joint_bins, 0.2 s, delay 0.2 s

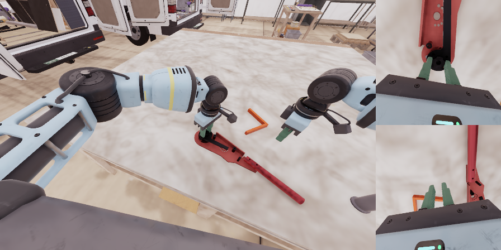R joints 133 49 -106 98 97 -81 -5, 539 -280 108, 0 1 -100, -79 61 0, 18. L joints 121 7 -101 74 93 -80 119, 555 -5 52, 0 0 -100, -79 61 0, 31. Torso joints 347. Base. Head 10 49. Camera 211 14 484, 64 11 -76, 17 -98 0

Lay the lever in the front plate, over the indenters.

128 128 128 128 128 128 128 41 127 128 127 128 126 129 127 0 128 128 128 128 128 128
